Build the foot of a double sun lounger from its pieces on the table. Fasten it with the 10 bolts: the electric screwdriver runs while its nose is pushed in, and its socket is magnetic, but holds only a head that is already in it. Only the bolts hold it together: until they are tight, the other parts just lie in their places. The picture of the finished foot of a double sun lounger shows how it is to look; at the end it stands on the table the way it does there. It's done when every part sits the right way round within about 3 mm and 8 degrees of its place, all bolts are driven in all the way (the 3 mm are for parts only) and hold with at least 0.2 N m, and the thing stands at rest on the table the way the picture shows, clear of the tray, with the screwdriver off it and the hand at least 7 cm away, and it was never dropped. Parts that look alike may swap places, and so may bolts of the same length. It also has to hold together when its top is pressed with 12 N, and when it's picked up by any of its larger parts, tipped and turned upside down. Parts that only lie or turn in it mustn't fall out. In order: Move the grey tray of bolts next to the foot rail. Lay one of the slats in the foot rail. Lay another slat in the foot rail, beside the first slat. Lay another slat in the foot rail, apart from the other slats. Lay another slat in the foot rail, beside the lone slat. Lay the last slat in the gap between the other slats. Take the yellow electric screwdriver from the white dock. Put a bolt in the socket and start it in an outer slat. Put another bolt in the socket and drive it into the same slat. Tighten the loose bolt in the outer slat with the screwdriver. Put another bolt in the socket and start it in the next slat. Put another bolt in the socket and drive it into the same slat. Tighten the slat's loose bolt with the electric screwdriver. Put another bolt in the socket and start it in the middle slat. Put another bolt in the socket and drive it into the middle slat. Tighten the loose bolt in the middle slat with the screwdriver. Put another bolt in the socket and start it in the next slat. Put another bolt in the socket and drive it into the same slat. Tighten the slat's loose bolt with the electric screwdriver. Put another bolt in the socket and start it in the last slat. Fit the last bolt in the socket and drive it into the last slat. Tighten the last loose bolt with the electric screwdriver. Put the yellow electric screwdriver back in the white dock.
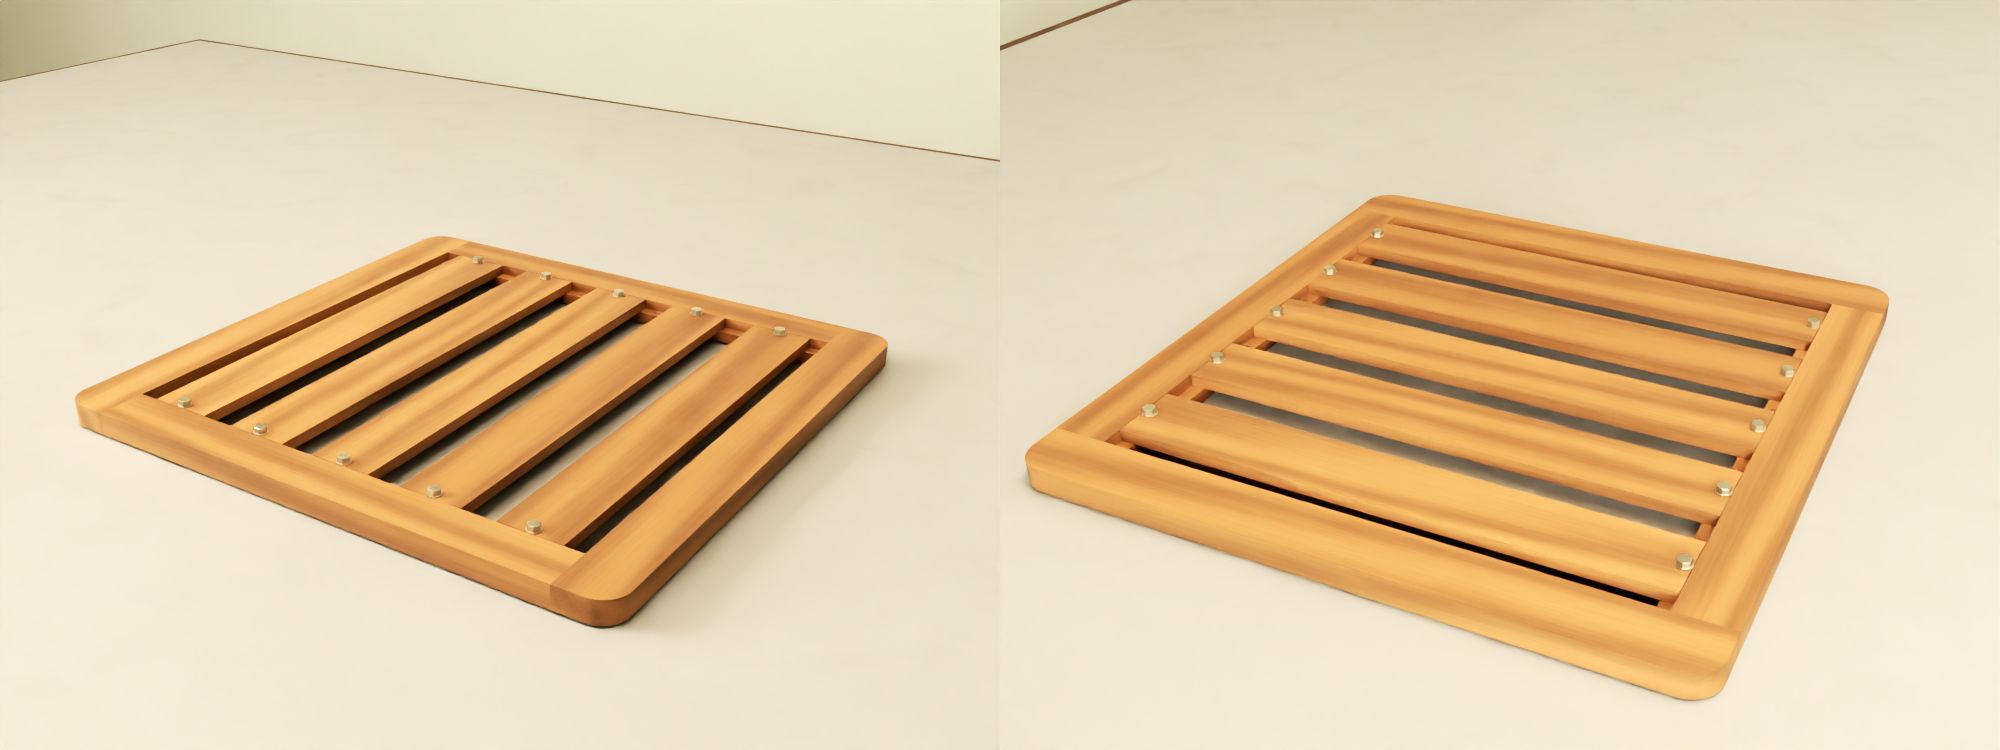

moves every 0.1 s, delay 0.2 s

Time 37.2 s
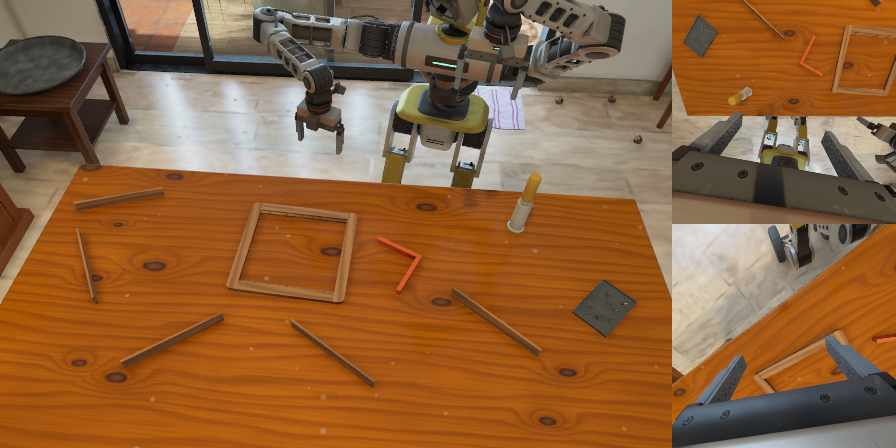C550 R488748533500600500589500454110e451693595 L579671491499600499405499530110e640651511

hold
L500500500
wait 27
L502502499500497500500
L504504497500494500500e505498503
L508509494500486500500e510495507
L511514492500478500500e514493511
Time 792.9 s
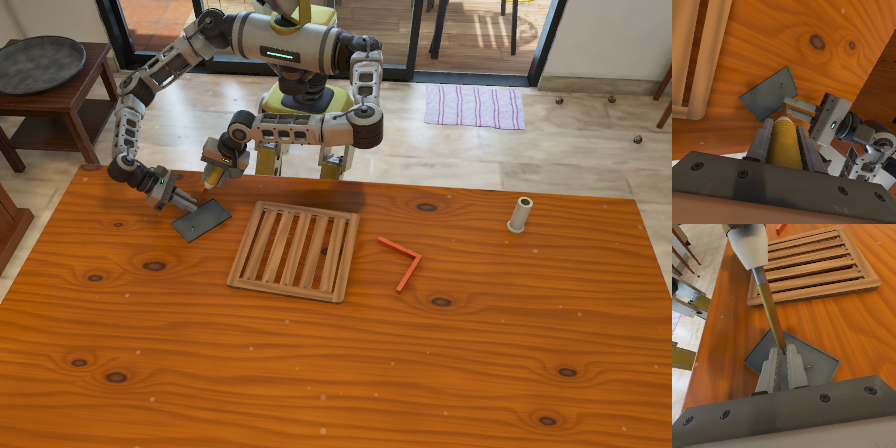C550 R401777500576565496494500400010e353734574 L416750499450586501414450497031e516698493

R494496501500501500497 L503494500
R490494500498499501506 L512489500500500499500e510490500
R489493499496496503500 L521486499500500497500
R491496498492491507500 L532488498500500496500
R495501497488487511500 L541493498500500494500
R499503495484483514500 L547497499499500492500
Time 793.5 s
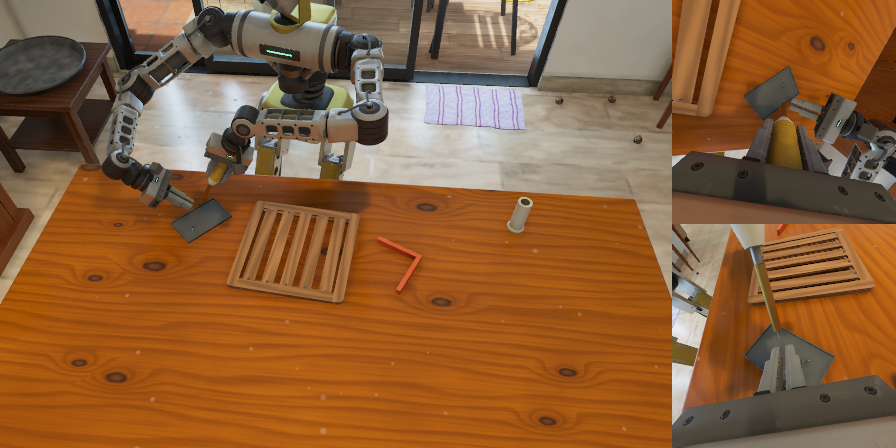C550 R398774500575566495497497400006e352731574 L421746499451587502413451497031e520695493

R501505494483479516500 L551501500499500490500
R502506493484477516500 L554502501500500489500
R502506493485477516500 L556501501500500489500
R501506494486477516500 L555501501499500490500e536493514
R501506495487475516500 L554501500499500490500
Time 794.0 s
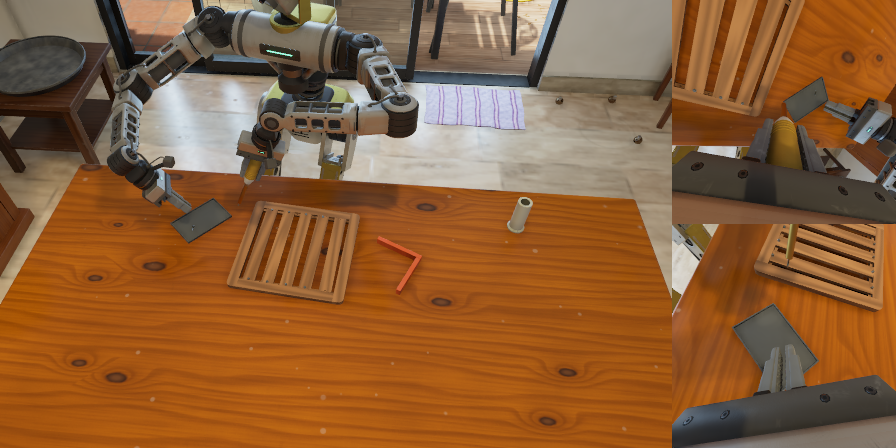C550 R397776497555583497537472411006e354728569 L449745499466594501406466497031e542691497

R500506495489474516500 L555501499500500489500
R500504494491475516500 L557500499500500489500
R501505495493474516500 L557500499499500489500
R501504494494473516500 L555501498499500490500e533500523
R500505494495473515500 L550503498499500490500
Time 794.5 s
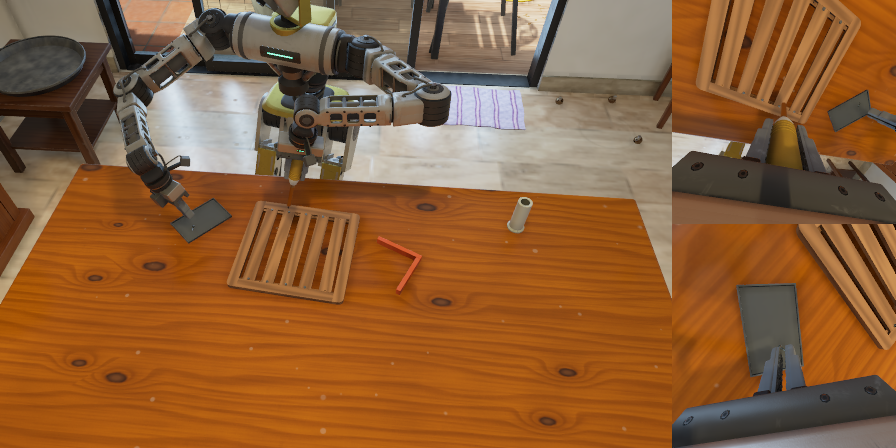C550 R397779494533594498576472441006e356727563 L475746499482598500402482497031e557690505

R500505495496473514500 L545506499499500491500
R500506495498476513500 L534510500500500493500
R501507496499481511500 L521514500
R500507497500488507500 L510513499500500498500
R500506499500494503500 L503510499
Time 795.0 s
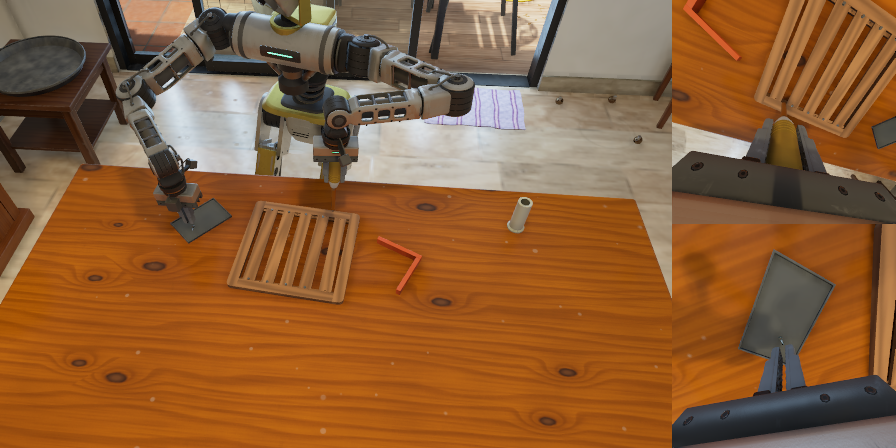C550 R398782491505600500599495490006e362723554 L501749499498600499400498497031e572693517

L500505500
hold
R500500500
hold
hold
hold
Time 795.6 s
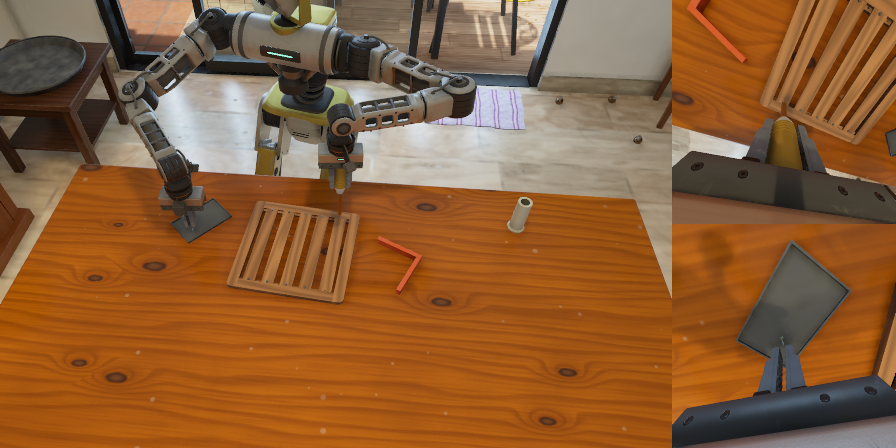C550 R398784490500600500600500499006e363723553 L502753499499600499400499497031e573694517

hold
hold
hold
hold
hold
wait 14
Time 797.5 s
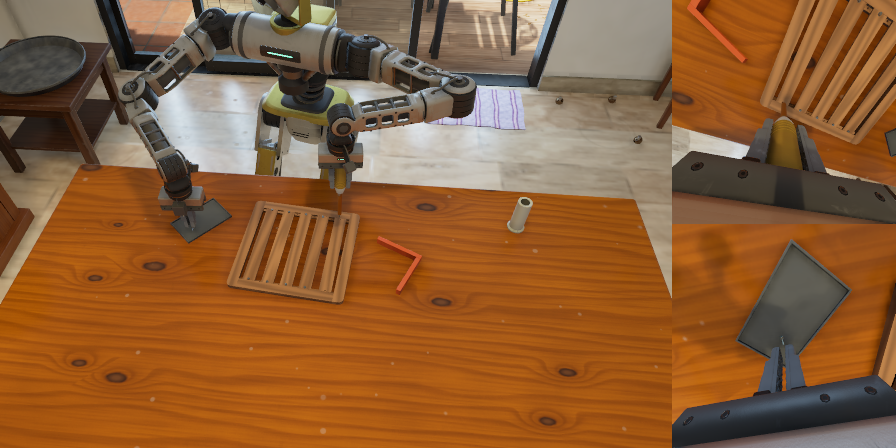C550 R398784490500600500600500499006e363724553 L502753499499600499400499497031e573694517

hold
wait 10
L500502501
L501504501
L501506502
L501506502
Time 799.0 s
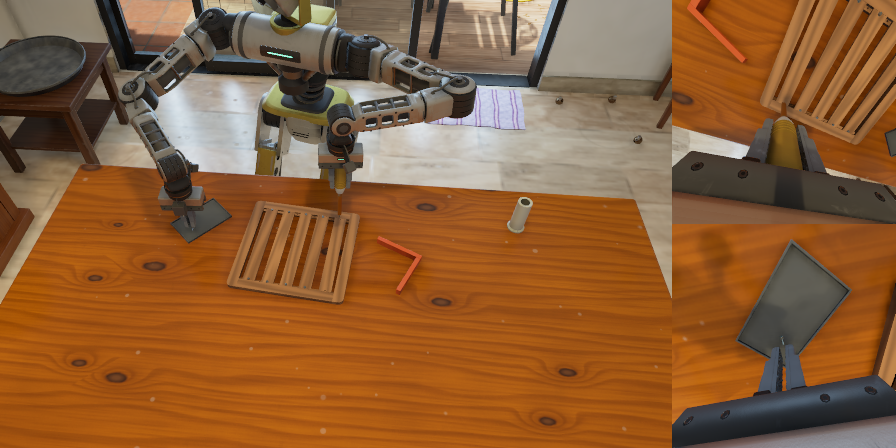C550 R398784490500600500600500499006e363724553 L502754499499600499400499497031e573695517

L501505501
L500504500
L500503500
L500503500
hold
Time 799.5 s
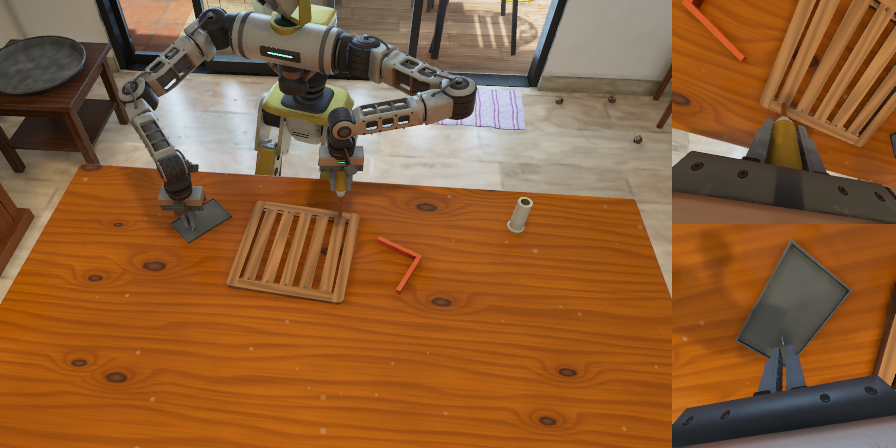C550 R398784490500600500600500499006e363723553 L502757499499600499400499497031e573696517

L500503500
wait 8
L500501500
L499499499
L499498498
L501499498
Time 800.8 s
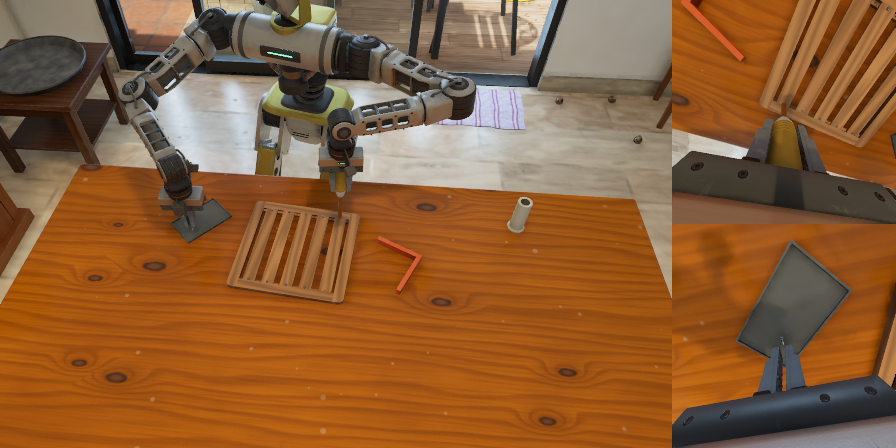C550 R398784490500600500600500499006e363724553 L502757499499600499400499497031e573696517

L503499501
L502499503
L500499503
L498500502
L497500501
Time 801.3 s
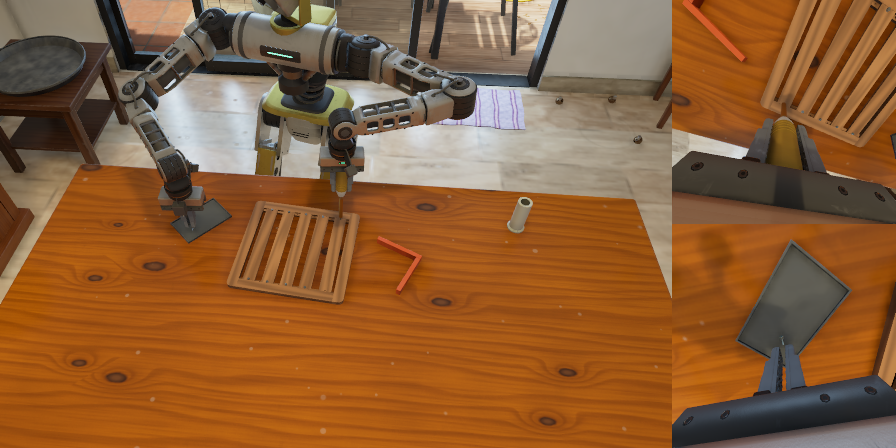C550 R398784490500600500600500499006e363724553 L503757499499600499400499497031e573696518

L497500499
L498500498
L501501497
L503501498
L504501500
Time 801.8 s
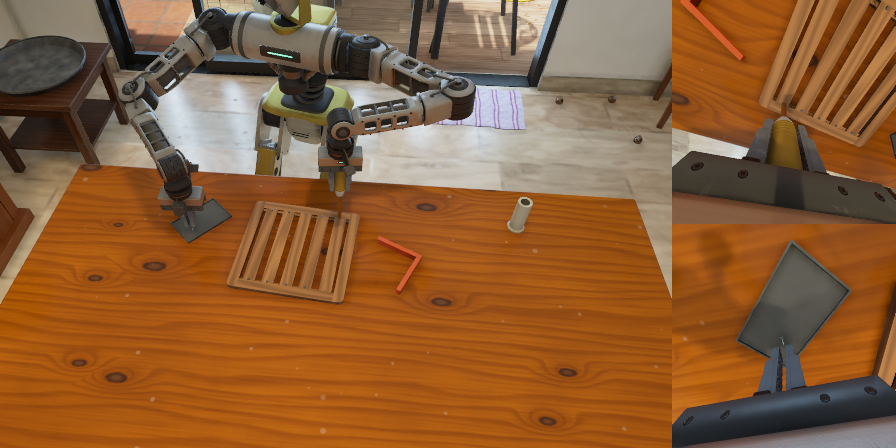C550 R398784490500600500600500499006e363723553 L502757499500600499400500497031e572696517

L503501502
L501502503
L500502503
L499502501
L499503500
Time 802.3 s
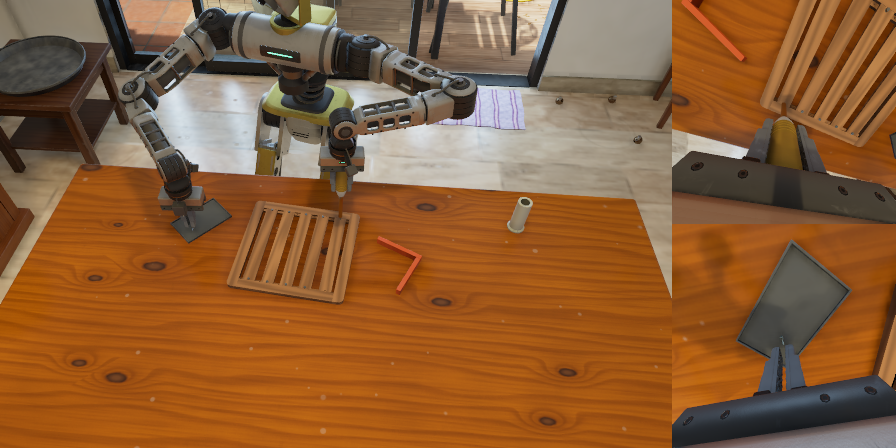C550 R398784490500600500600500499006e363724553 L503757499499600498400499497031e574696518

hold
L500503500
hold
hold
hold
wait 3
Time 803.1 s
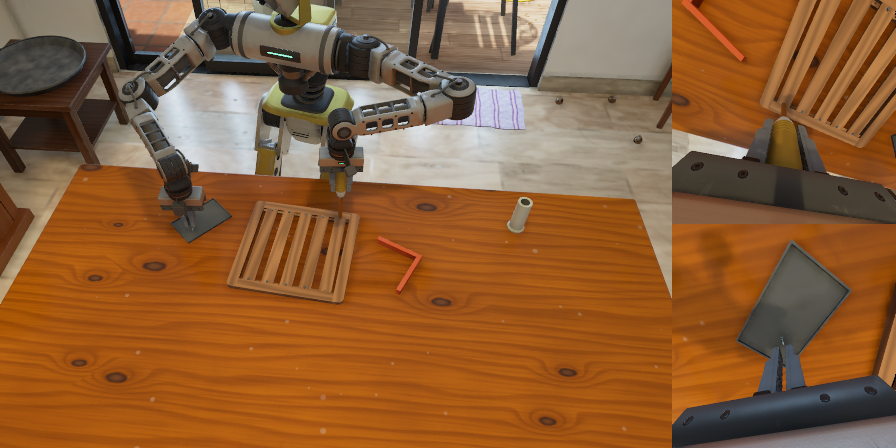C550 R398784490500600500600500499006e363724553 L503757499500600498400500497031e573696517

hold
hold
L500497499
L501495498
L502495499
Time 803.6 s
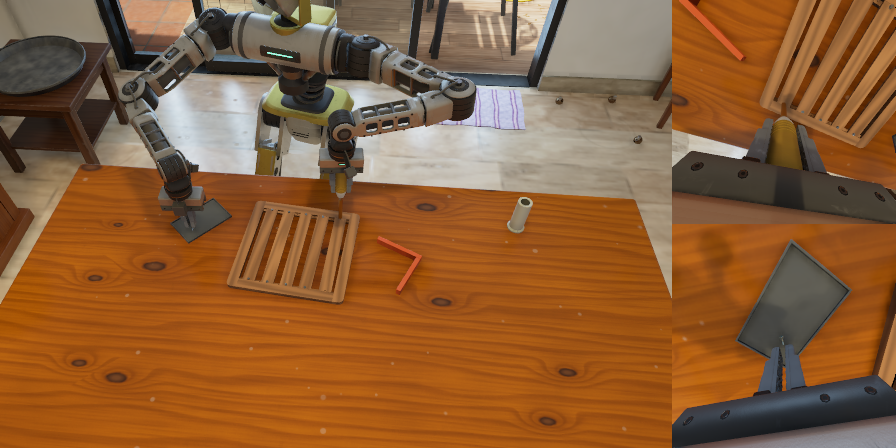C550 R398784490500600500600500499006e363724553 L503758499499600499400499497031e573696517

L502497501
L500499503
L498500504
L496500502
L496500499
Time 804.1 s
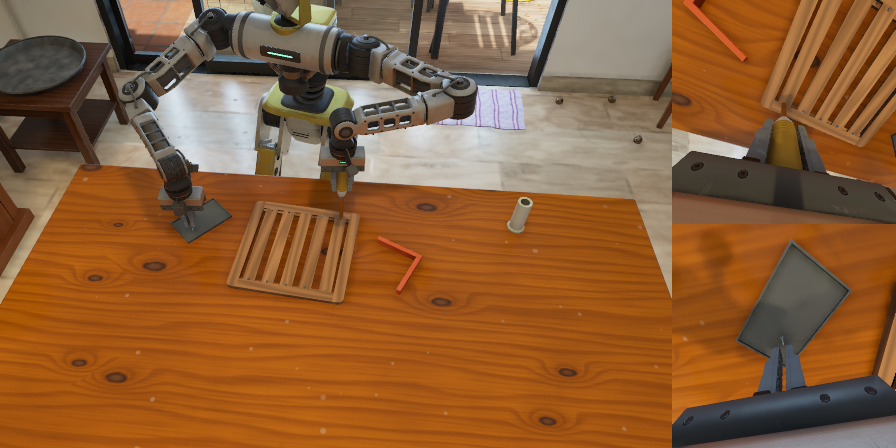C550 R398784490500600500600500499006e363723553 L503757500499600499400499497031e574696518

L497500496
L500500496
L503500498
L504500500
L503500503
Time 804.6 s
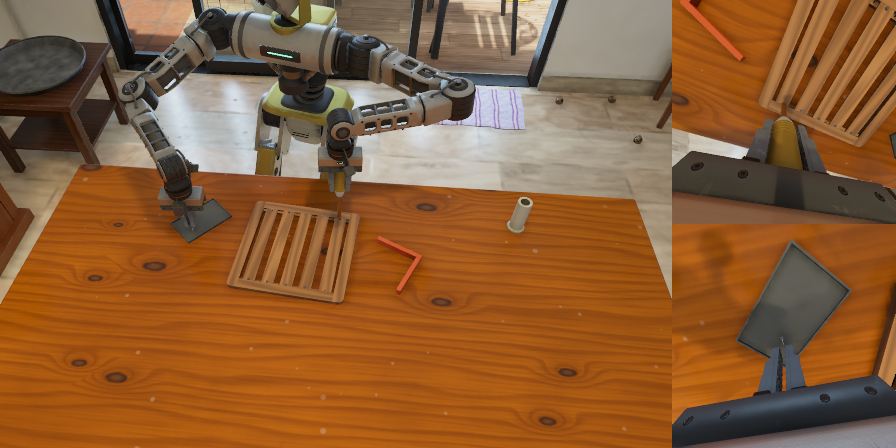C550 R398784490500600500600500499006e363723553 L502757499499600499400499497031e572696517

L501501504
L499501504
L497501502
hold
L500502499
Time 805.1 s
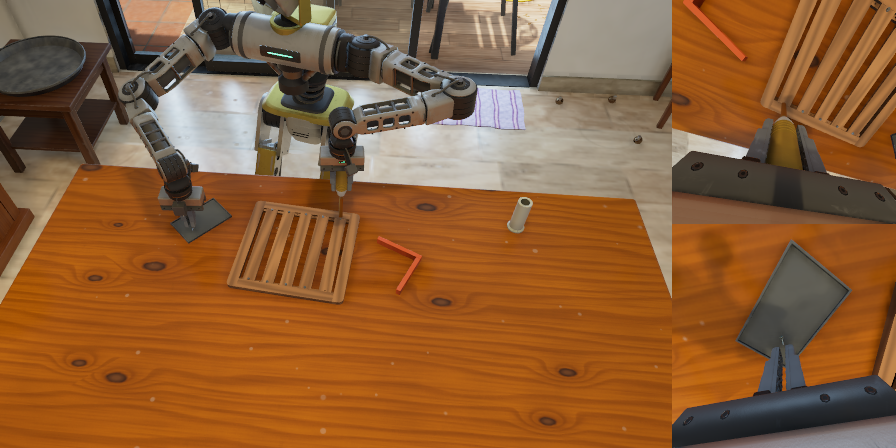C550 R398784490500600500600500499006e363723553 L503757500499600498400499497031e574696518

L501502498
Le500497501
L500502499
L500502499
hold
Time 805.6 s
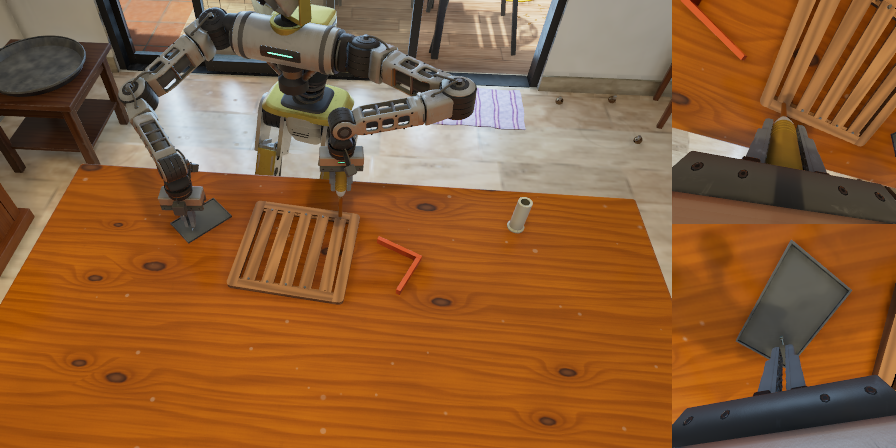C550 R398784490500600500600500499006e363724553 L503757500499600499400499497031e573696517

hold
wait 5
L500501499
L500500499
L500498499
L500495499
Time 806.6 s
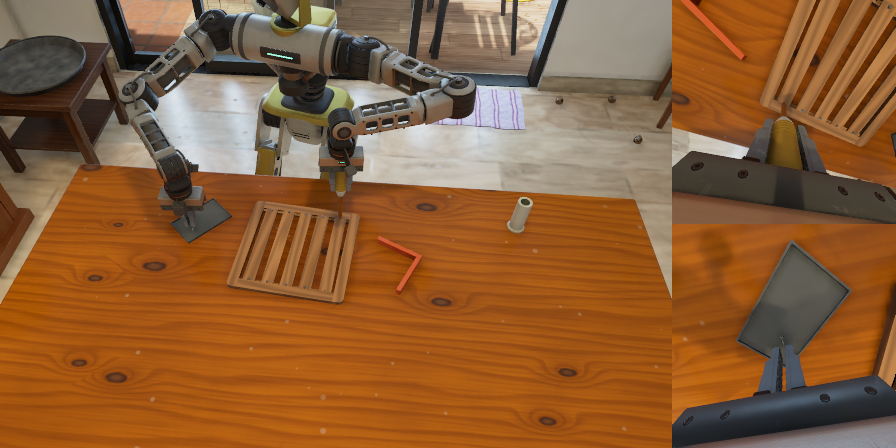C550 R398784490500600500600500499006e362724553 L503757500499600499400499497031e573695517

L500492499
L500491499
L500493497
L500495496
L500496498
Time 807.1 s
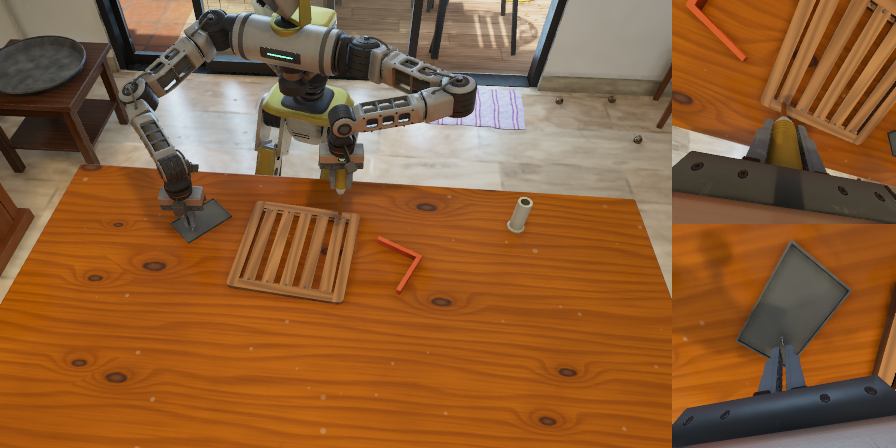C550 R398784490500600500600500499006e362724553 L503754499499600499400499497031e573695518

hold
hold
hold
hold
hold
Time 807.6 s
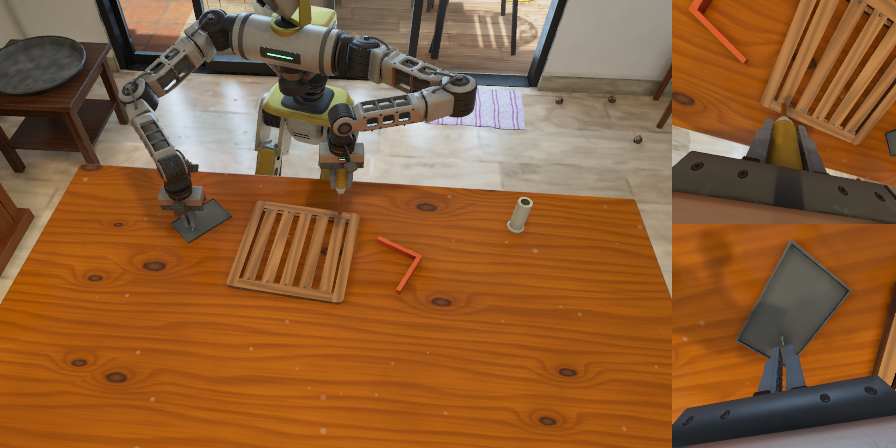C550 R398784490500600500600500499006e362724553 L503753498499600499400499497031e573694517

hold
hold
hold
hold
hold
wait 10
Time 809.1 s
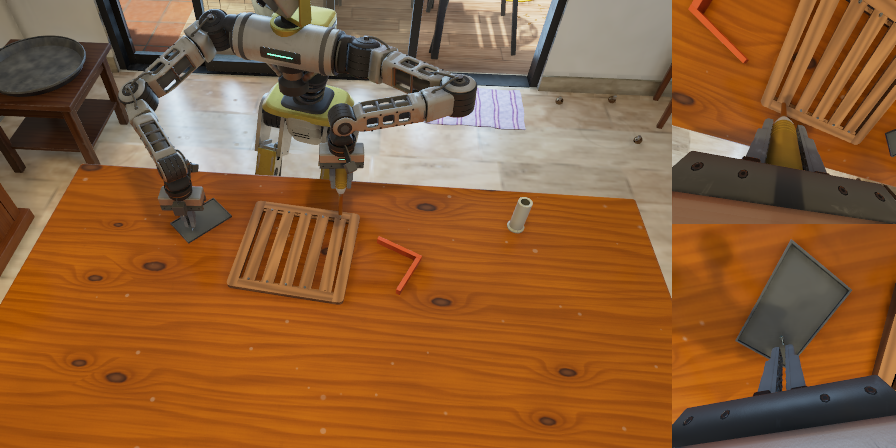C550 R398784490500600500600500499006e362724553 L503753499499600499400499497031e573694517

hold
hold
hold
hold
hold
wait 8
